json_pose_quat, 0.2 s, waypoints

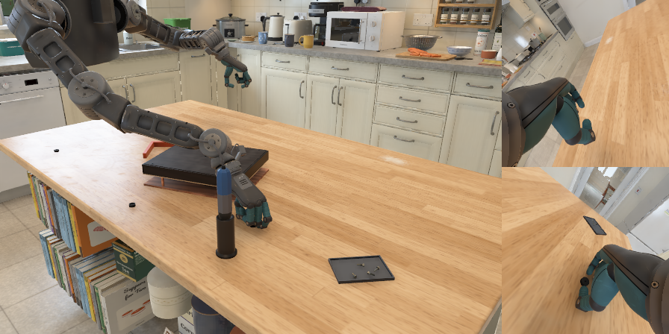R 729 -432 -1, 3 -2 -100, 85 -52 4, 15, tips 17 25 107, 17 68 108, 7 43 74, -10 40 66. L 472 330 175, 0 0 -100, -99 -17 0, 16, tips 17 -25 106, 17 -68 108, 7 -44 74, -10 -40 66. Base. Camera 950 -1284 521, -24 89 -38, 97 25 -1
{"right": {"position": [0.729, -0.432, -0.001], "rotation": [0.017, 0.872, 0.490, 0.010], "gripper": 0.015, "thumb": [0.017, 0.025, 0.107], "index": [0.017, 0.068, 0.108], "middle": [0.007, 0.043, 0.074], "ring": [-0.010, 0.040, 0.066]}, "left": {"position": [0.472, 0.330, 0.175], "rotation": [0.001, -0.764, 0.645, 0.000], "gripper": 0.016, "thumb": [0.017, -0.025, 0.106], "index": [0.017, -0.068, 0.108], "middle": [0.007, -0.044, 0.074], "ring": [-0.010, -0.040, 0.066]}, "base": [0.000, 0.000, 0.000]}

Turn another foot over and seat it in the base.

{"right": {"position": [0.728, -0.432, -0.004], "rotation": [0.018, 0.869, 0.494, 0.008], "gripper": 0.017, "ring": [-0.010, 0.040, 0.065]}, "left": {"position": [0.471, 0.329, 0.176], "rotation": [0.001, -0.759, 0.651, 0.002], "ring": [-0.010, -0.041, 0.066]}}
